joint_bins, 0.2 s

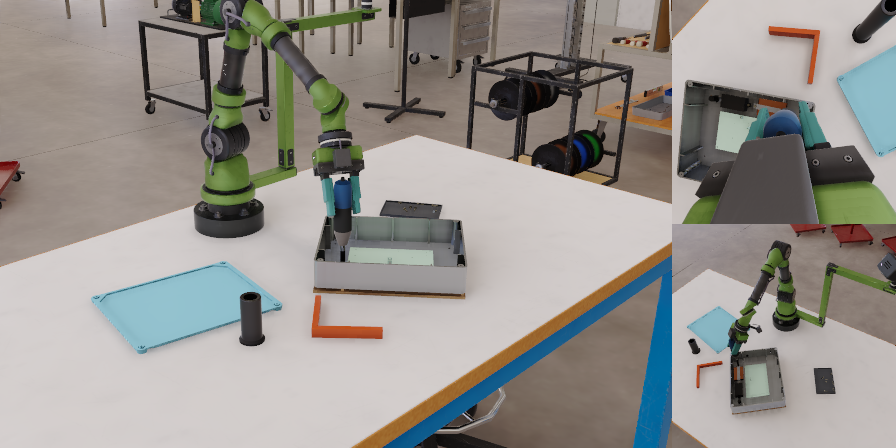R joints -13 8 -12 117 -33 39 39, 428 -40 176, 41 -24 -88, -50 -87 0, 42. Camera 1523 -1155 803, -65 65 -39, 71 71 0

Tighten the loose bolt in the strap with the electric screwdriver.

129 122 129 120 129 143 116 4
